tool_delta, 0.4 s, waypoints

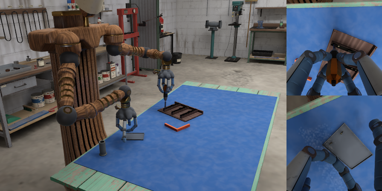R -133 810 1581, 0 100 0, 100 0 -9, 0, tips 0 -8 163, 118 0 176, 0 8 163, -118 0 176. L 161 687 2043, -4 99 -10, -26 9 96, 25, tips 0 21 179, 22 0 178, 1 -23 179, -21 0 178. Base. Camera 866, -1 33 94, 100 3 0

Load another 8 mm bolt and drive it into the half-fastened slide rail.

R499500500t500504497i500500500m500495496 L506493493494495500484t503473483i472500484m500540471r529500481 B500500500
